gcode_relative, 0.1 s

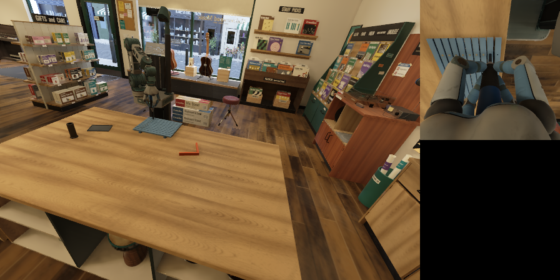R 340 209 157, 0 -1 -100, -72 70 -1, 25, tips 0 -23 156, 23 0 155, 0 22 156, -21 0 156. Base. Camera 1581 959 695, -84 -16 -51, -24 96 10

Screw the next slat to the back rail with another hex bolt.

G91 G1 X0.0 Y0.4 Z-0.6 A0.0 B0.0 C0.0 S10.5
M100 (ring) 0.5 0.0 -1.0
